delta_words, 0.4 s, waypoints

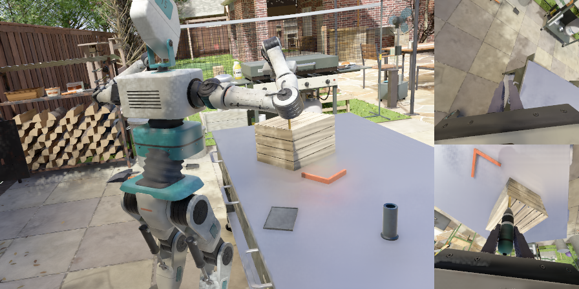R 274 277 1533, 29 81 51, -87 0 50, 34. L -323 313 2045, 18 87 46, 74 -43 52, 12. Base. Camera 1380, -3 29 96, 99 11 0

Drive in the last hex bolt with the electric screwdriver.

R right 1 down 5 tipaway 0 close 34 L right 1 tipaway 0 B500500500
